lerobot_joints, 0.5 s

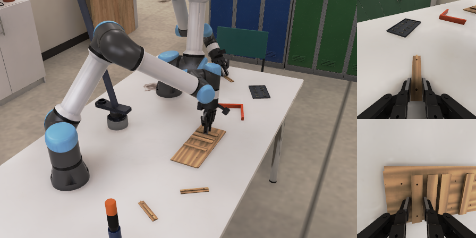R joints 47 36 88 116 98 48, 428 112 38, 2 -19 -98, -1 -98 19, 26. L joints -101 16 130 106 58 32, 263 744 25, 62 -44 -64, -58 -82 0, 22. Camera 1014 -1300 1013, -40 76 -52, 89 45 -2
{"right_j1.pos": 46.5, "right_j2.pos": 35.8, "right_j3.pos": 88.4, "right_j4.pos": 116.3, "right_j5.pos": 98.4, "right_j6.pos": 47.6, "right_grip.pos": 30, "left_j1.pos": -101.1, "left_j2.pos": 16.4, "left_j3.pos": 130.0, "left_j4.pos": 105.8, "left_j5.pos": 58.0, "left_j6.pos": 31.7, "left_grip.pos": 25}

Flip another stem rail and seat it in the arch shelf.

{"right_j1.pos": 45.8, "right_j2.pos": 34.2, "right_j3.pos": 87.6, "right_j4.pos": 113.7, "right_j5.pos": 97.3, "right_j6.pos": 48.0, "right_grip.pos": 30, "left_j1.pos": -100.8, "left_j2.pos": 12.5, "left_j3.pos": 129.9, "left_j4.pos": 102.2, "left_j5.pos": 57.8, "left_j6.pos": 31.2, "left_grip.pos": 20}
